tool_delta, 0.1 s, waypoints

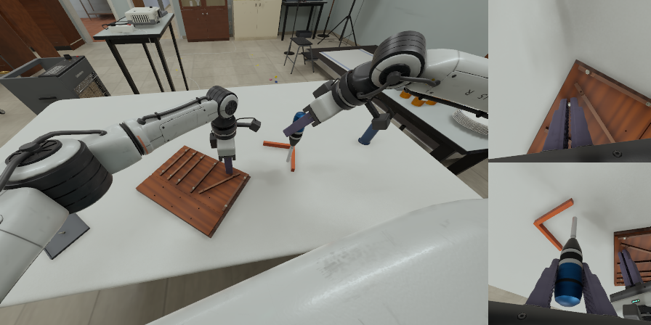R 148 310 392, -34 84 42, -78 0 -63, 37. L -54 463 357, 0 100 0, 12 0 -99, 5. Base. Head -20 50. Camera 496, 0 77 64, 100 0 0

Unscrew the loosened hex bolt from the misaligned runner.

R500500499500500499490 L500500500500500476495 B500500500 E501501
